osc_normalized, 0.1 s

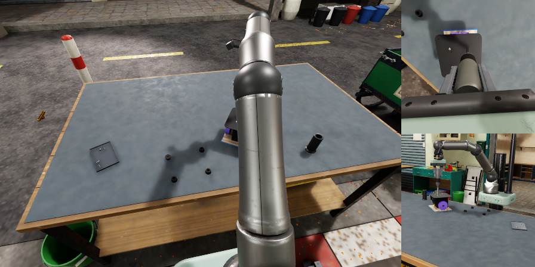R 662 -177 276, 1 0 -100, 87 -50 0, 36. Base. Camera 12 135 694, 69 -13 -71, -18 -98 0

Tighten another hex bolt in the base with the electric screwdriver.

[0.001, 0.000, -0.002, 0.000, 0.000, 0.000, 0.99, 0.000, 0.000, 0.000]
